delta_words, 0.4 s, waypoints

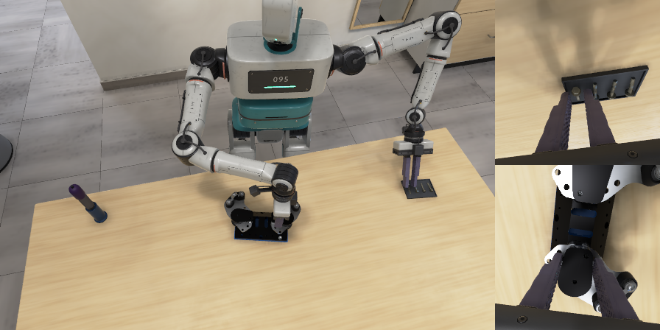R 96 1020 450, 0 100 -1, 7 1 100, 46. L 610 1088 614, 4 74 -67, 100 0 7, 20. Base. Camera 1114, -1 84 54, 100 1 0

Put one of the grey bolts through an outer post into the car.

R close 10 L down 2 away 1 B500500500
